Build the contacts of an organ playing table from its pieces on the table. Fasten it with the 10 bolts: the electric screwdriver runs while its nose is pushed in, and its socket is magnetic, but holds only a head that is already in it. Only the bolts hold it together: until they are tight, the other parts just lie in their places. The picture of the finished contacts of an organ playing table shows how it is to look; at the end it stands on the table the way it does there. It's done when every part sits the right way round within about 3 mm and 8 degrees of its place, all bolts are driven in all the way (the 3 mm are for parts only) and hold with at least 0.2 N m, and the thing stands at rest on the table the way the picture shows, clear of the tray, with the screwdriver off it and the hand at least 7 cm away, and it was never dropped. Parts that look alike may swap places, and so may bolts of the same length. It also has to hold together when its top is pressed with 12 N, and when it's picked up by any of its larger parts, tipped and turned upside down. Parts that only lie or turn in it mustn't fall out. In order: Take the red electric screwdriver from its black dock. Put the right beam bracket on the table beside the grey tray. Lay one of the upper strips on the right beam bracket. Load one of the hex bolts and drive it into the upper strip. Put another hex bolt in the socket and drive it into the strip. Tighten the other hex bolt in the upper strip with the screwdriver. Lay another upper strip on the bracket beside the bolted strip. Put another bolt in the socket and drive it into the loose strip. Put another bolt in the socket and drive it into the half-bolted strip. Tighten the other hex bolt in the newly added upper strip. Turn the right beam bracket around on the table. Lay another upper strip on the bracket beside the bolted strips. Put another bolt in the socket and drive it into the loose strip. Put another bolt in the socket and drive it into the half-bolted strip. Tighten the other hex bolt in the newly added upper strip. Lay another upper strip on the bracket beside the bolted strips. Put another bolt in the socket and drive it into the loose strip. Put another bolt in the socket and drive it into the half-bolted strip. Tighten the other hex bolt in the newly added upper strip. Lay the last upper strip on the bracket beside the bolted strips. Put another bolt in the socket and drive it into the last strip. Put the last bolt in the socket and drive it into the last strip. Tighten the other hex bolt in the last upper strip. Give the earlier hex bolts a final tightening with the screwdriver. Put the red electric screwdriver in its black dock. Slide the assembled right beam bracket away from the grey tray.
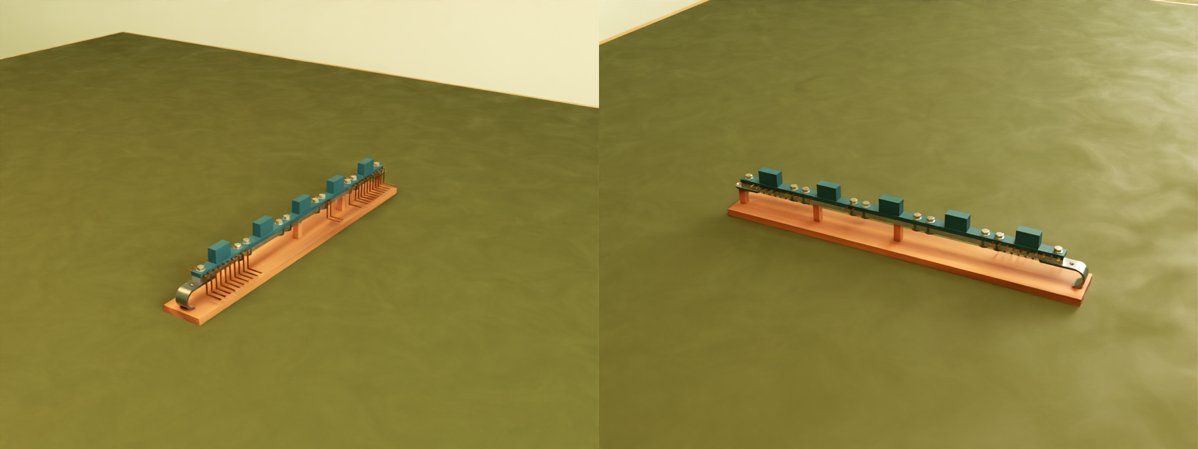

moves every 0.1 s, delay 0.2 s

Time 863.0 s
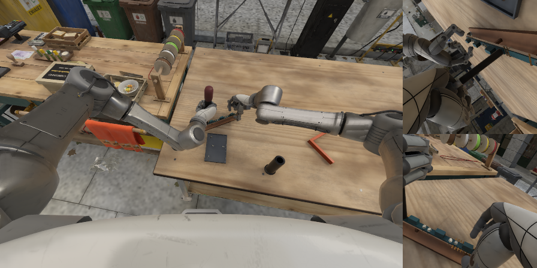C559 R540662377477597491458498591021t515525622i517577623m507547580r489543571e623587299 L501639379467508594406488468000t524431612i522455568m506457569r489459563e424578329 E500558

Li499499498
hold
L499500498501500499500
L496500497502500496500
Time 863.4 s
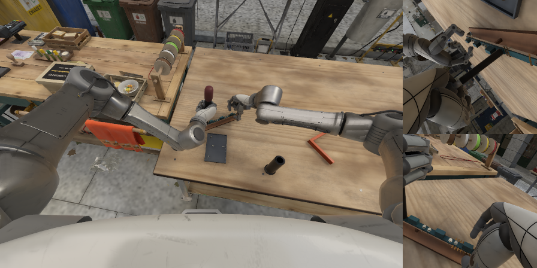C559 R540662377477597491458498591021t515525622i517577623m507547580r489543571e623587299 L501639379467508594406489468000t524431612i522455568m506457569r489459563e424578329 E500558

L493500496503500494500m501494498e496505497
L491500495504500491500
L489501494505500489500r500499497
L488502494506500488500
